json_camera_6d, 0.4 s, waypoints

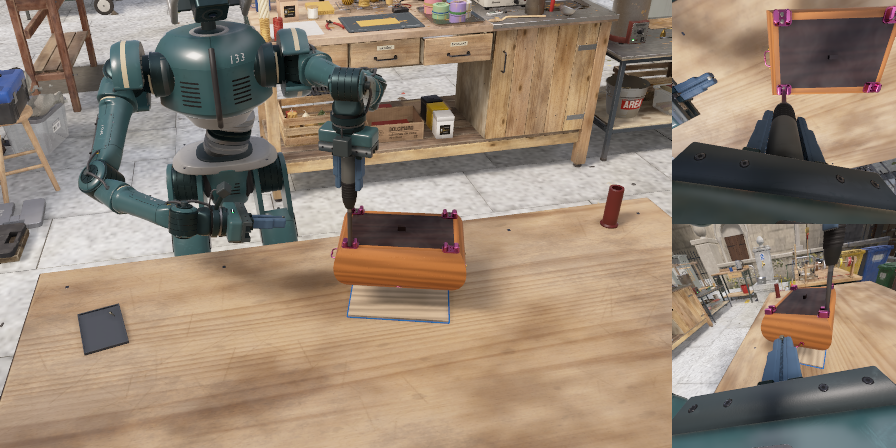R -125 -5 1481, 95 1 32, 29 41 -86, 2. L 27 -85 1363, 2 85 52, 93 17 -33, 32. Base. Camera 994, -3 -85 -53
{"right": {"position": [-0.125, -0.005, 1.481], "rotation": [0.139, -0.910, -0.391, 0.292, 0.415, -0.862], "gripper": 0.002}, "left": {"position": [0.027, -0.085, 1.363], "rotation": [0.369, -0.490, 0.789, 0.929, 0.174, -0.327], "gripper": 0.032}, "base": [0.000, 0.000, 0.000]}

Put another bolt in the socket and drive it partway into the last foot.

{"right": {"position": [-0.092, -0.024, 1.480], "rotation": [0.053, -0.861, -0.505, 0.277, 0.499, -0.821], "gripper": 0.000}, "left": {"position": [0.029, -0.078, 1.367], "rotation": [0.379, -0.502, 0.777, 0.925, 0.178, -0.336], "gripper": 0.000}, "base": [0.000, 0.000, 0.000]}
